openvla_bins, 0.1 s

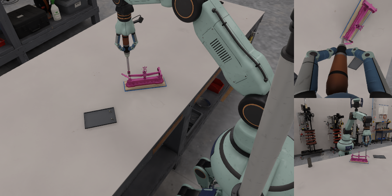R -99 -243 1064, -2 67 74, 16 74 -66, 22, tips 0 -25 145, 14 7 143, -14 6 144. Base. Camera 836, -1 -69 -73

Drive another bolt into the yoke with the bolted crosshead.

128 129 130 128 128 128 13 128 128 128 128 128 128 128 128 128 128 128 128
